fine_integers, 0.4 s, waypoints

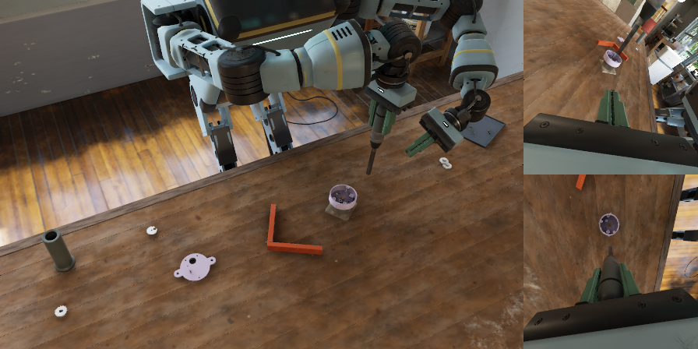R 495 84 1019, 0 1 -100, -98 -17 0, 31. L 473 238 856, 3 -92 -39, -93 -17 32, 2. Base. Camera 1136 -537 1727, -62 31 -72, 44 90 1
49493,8420,101872,-24008,20160,76,3053,47270,23778,85644,17086,-11508,8052,199,0,0,0

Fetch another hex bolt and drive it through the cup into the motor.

49483,8418,102004,-24004,20158,77,0,49055,14794,83475,13260,-12205,11287,411,-1,-3,0
